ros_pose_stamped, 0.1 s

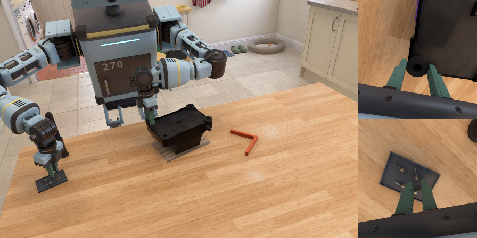R 423 -378 804, -11 -14 -98, -81 59 0, 15. L 351 52 900, 0 0 -100, 98 18 0, 39. Base. Camera 1402 -84 1550, -82 21 -53, 29 95 -7
right_pose: {position: {x: 0.4229, y: -0.3783, z: 0.8045}, orientation: {x: 0.451, y: -0.888, z: 0.038, w: 0.079}}
right_gripper: {position: 0.0153}
left_pose: {position: {x: 0.3509, y: 0.0520, z: 0.9001}, orientation: {x: -0.641, y: -0.768, z: 0.000, w: 0.001}}
left_gripper: {position: 0.0392}
base: {forward: 0.0000, left: 0.0000, turn_left: 0.000}

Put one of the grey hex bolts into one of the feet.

right_pose: {position: {x: 0.4216, y: -0.3803, z: 0.7904}, orientation: {x: 0.451, y: -0.888, z: 0.038, w: 0.079}}
left_pose: {position: {x: 0.3509, y: 0.0519, z: 0.9000}, orientation: {x: -0.641, y: -0.768, z: 0.000, w: 0.001}}
left_gripper: {position: 0.0000}
